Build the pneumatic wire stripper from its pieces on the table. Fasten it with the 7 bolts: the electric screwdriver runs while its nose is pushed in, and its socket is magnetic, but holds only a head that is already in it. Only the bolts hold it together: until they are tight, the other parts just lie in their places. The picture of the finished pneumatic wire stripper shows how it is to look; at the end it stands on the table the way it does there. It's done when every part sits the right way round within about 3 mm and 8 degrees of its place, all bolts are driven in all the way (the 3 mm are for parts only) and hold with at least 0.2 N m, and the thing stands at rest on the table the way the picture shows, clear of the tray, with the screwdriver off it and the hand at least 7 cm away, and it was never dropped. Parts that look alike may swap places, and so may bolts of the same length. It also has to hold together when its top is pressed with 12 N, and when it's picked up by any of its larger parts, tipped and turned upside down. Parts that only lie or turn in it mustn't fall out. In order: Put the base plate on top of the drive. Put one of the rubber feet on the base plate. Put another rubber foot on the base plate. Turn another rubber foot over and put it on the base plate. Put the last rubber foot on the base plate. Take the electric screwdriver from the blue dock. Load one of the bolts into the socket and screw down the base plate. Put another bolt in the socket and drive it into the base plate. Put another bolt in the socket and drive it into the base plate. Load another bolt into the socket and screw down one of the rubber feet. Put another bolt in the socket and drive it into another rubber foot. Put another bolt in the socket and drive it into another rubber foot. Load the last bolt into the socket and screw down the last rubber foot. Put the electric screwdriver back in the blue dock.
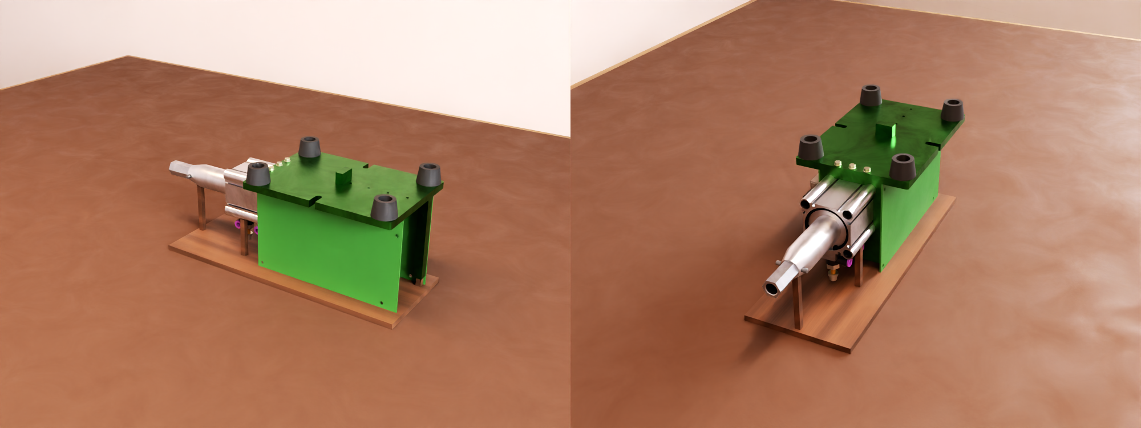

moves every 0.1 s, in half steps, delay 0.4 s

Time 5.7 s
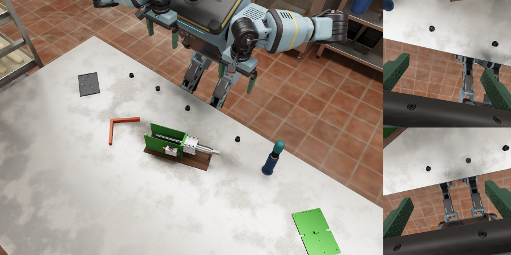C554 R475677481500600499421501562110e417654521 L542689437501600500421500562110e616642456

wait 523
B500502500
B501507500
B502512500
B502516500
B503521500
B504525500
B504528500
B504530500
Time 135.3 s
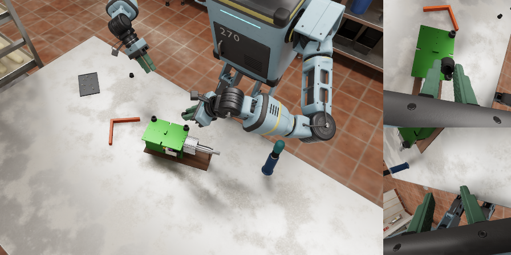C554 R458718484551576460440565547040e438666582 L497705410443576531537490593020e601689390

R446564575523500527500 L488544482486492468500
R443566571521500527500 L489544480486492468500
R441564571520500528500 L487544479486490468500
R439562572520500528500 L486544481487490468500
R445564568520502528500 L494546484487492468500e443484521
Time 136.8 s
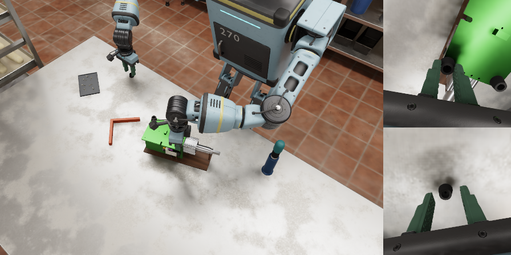C554 R426761525500600500421500562040e442664588 L491735400500600500514500599020e568681399

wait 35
R500502500
R500510500 L499502502
R502518501 L497506501
R504520502 L497508501
R503520499 L500506500
R503514499 L500504500
hold
hold
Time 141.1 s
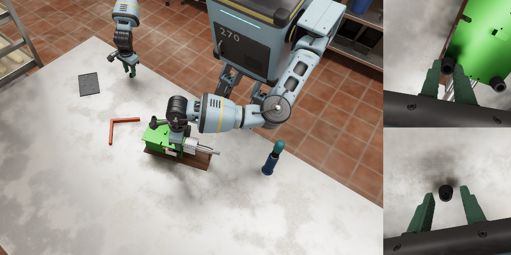C554 R427763525500600500421500562040e441666587 L491736400500600500514500599020e568682399

R498500499500500500460
hold
hold
R500498500
hold
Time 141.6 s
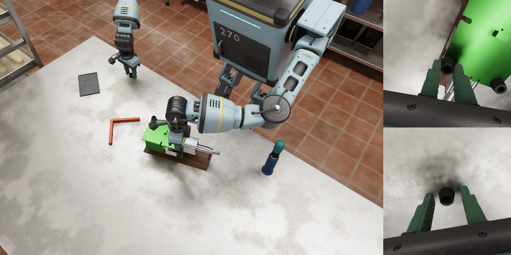C554 R427766525500600500421500562040e441667587 L491736400500600500514500599020e568682399

hold
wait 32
L500504500500500500516
R500496500
R500486500
R499470502 L500494500
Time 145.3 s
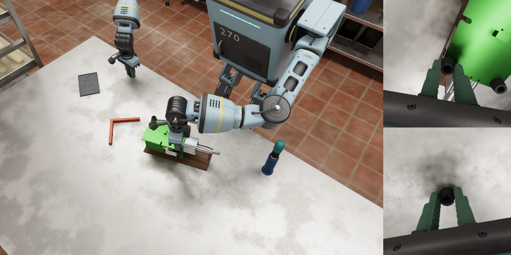C554 R427765525500600500421500562022e441667587 L491736400500600500514500599020e568682399

R499454502 L502484501
R500444500 L500468500
R501440498 L499452497
R502452501 L498440499
R502470501 L497434501
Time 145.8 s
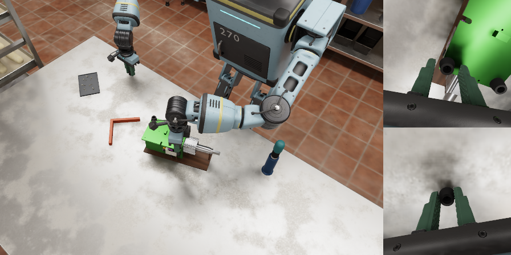C554 R427759525500600500421500562022e442663589 L491735400500600500514500599036e568681399

R502484501 L498446504
R500494500 L502466505
L504484502
hold
L500500500
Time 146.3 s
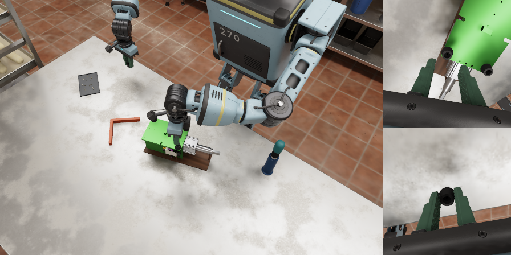C554 R427748525500600500422500562022e443656591 L491720400500600500514500599036e567675397

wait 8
B502497500
B506491500
B511484500
B516477500
B519472499
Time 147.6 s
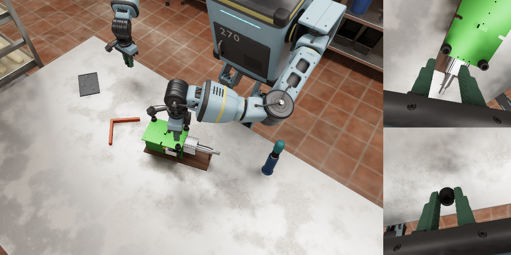C554 R427748525500600500421500562022e443656591 L491717401500600500514500599036e567674397

B521469499
B522468499
B521469500
B520471500
B517475500
